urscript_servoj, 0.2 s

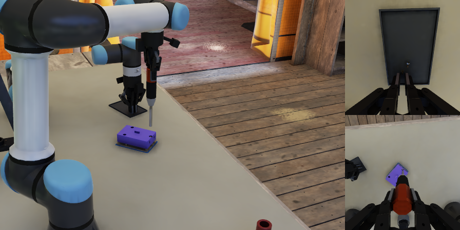R joints 32 6 91 97 90 37, 441 -26 298, 1 0 -100, -8 -100 0, 32. L joints 4 11 131 143 88 -68, 474 251 31, 1 -3 -100, 95 32 0, 10. Camera -117 -1371 876, 39 80 -45, 91 -41 4
servoj([0.5574, 0.0996, 1.5947, 1.6960, 1.5769, 0.6373]) # right
rq_move(158) # right
servoj([0.0673, 0.1919, 2.2904, 2.4925, 1.5434, -1.1794]) # left
rq_move(225) # left

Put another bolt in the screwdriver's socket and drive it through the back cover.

servoj([0.5573, 0.0992, 1.5921, 1.6930, 1.5767, 0.6373]) # right
rq_move(187) # right
servoj([0.0674, 0.1947, 2.2953, 2.5011, 1.5434, -1.1790]) # left
